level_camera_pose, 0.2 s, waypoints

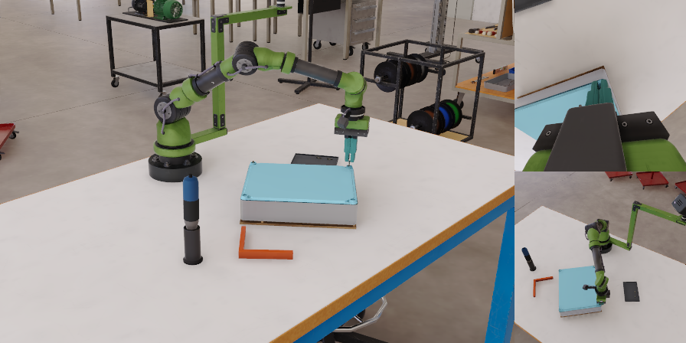R 274 695 1759, 0 100 0, 96 0 -26, 5. Camera 803, 0 39 92, 100 0 0
R569674690500600500596500474005

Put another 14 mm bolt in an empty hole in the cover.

R569674690500600500596500474004
